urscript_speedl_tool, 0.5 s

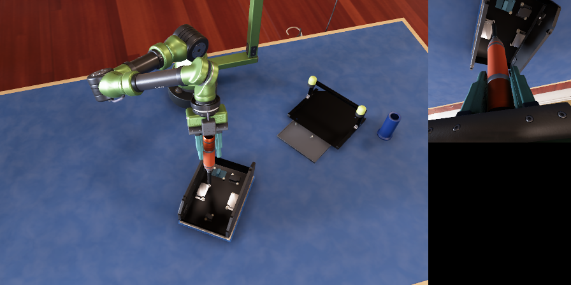R -11 885 587, 6 93 -36, 99 0 16, 34. Camera 1086, 0 82 57, 100 0 0

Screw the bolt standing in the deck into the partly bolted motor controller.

speedl(in_tool([0.005, -0.002, 0.017, 0.00, 0.00, 0.00]), a=5)
rq_move(188)
